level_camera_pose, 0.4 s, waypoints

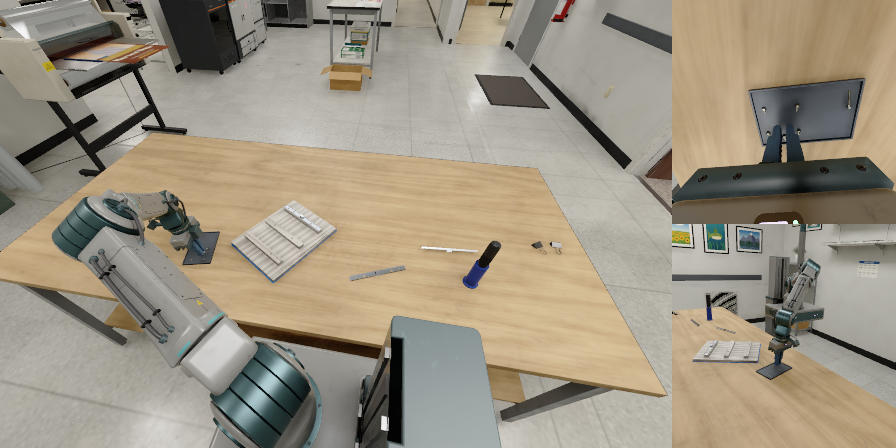R -478 759 584, 15 99 0, -5 0 100, 6. Base. Head -80 47. Camera 786, 0 73 68, 100 0 0
R380690396515599500495500600006 B500500500 E500500

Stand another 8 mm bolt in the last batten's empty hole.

R383683396505599515510485598000 E502500
